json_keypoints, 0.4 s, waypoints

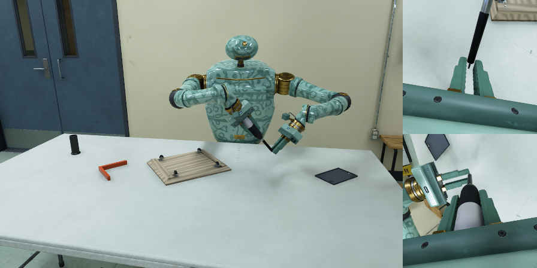R 581 43 198, -17 62 -76, 20 -74 -65, 31. L 556 137 101, 19 -67 -72, -96 -27 0, 13. Base. Camera 1825 -62 578, -95 -9 -30, -9 100 -2
{"right": {"points": [601.5, -31.8, 290.1, 576.0, 61.8, 215.0, 586.2, 24.2, 182.0]}, "left": {"points": [533.3, 216.4, 187.4, 540.1, 132.2, 100.6, 571.6, 140.9, 100.7]}, "base": [0.0, 0.0, 0.000]}

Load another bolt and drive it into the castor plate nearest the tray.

{"right": {"points": [600.8, -31.6, 291.9, 578.9, 50.1, 206.2, 583.0, 35.3, 193.4]}, "left": {"points": [533.3, 215.8, 187.6, 540.0, 131.8, 100.6, 571.6, 140.3, 101.0]}, "base": [0.2, 0.3, 0.000]}
